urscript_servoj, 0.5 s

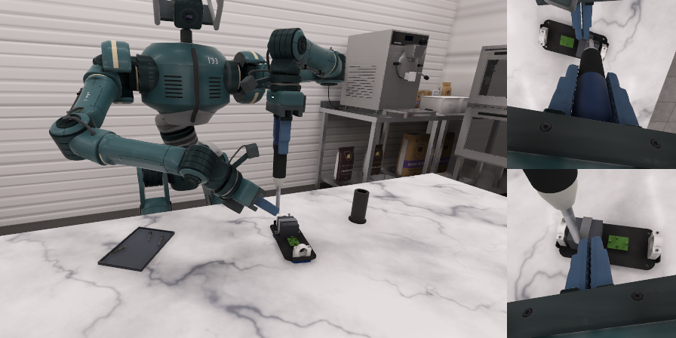R joints 62 18 -75 72 -74 49 -65, 523 81 84, 0 81 -59, 99 8 12, 2. L joints 97 26 -88 85 -84 96 -42, 505 103 226, 0 0 -100, -98 20 0, 31. Torso joints 351. Base. Camera 1051 -213 373, -86 40 -31, 41 91 4
servoj([1.0858, 0.3170, -1.3016, 1.2490, -1.2981, 0.8589, -1.1301]) # right
rq_move(250) # right
servoj([1.6927, 0.4571, -1.5291, 1.4787, -1.4699, 1.6756, -0.7377]) # left
rq_move(184) # left
set_torso([0.351])
set_base([0.000, 0.000, 0.0000])

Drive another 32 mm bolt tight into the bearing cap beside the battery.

servoj([1.2217, 0.5702, -1.4515, 1.5951, -1.5262, 1.0471, -1.2910]) # right
rq_move(223) # right
servoj([1.5783, 0.5595, -1.3928, 1.3008, -1.2945, 1.6022, -1.0525]) # left
rq_move(254) # left
